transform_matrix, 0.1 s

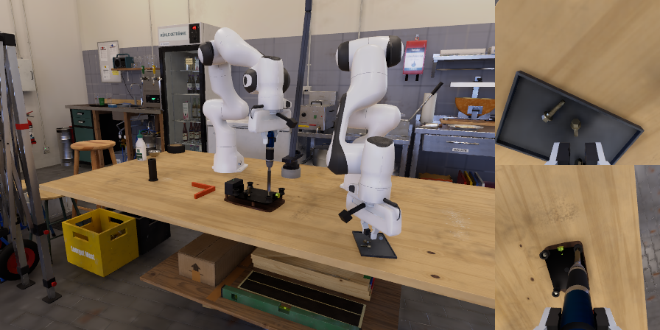R 482 88 1034, 1 1 -100, 97 -26 0, 30. L 573 461 796, 0 0 -100, -69 -73 0, 14. Camera 1516 540 1229, -86 -45 -25, -47 88 0
right matrix: 0.258 0.966 0.005 0.482 0.966 -0.258 0.014 0.088 0.015 0.001 -1.000 1.034; gripper: 0.030
left matrix: 0.726 -0.687 -0.001 0.573 -0.687 -0.726 0.000 0.461 0.000 0.001 -1.000 0.796; gripper: 0.014

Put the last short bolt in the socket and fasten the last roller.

right matrix: 0.258 0.966 0.004 0.484 0.966 -0.258 0.014 0.089 0.014 0.001 -1.000 1.028; gripper: 0.000
left matrix: 0.727 -0.687 0.000 0.573 -0.687 -0.727 -0.001 0.462 0.001 0.000 -1.000 0.785
